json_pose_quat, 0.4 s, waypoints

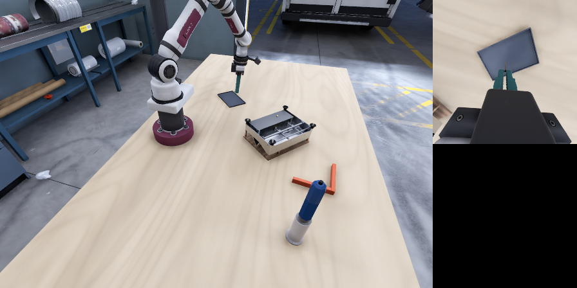R 192 358 61, -5 -2 -100, -25 97 0, 6. Camera 400 -648 591, -23 71 -66, 95 30 0
{"arm": {"position": [0.192, 0.358, 0.061], "rotation": [0.025, 0.124, -0.992, 0.005], "gripper": 0.006}}

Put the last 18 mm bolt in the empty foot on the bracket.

{"arm": {"position": [0.267, 0.318, 0.087], "rotation": [-0.184, 0.065, -0.980, 0.029], "gripper": 0.004}}
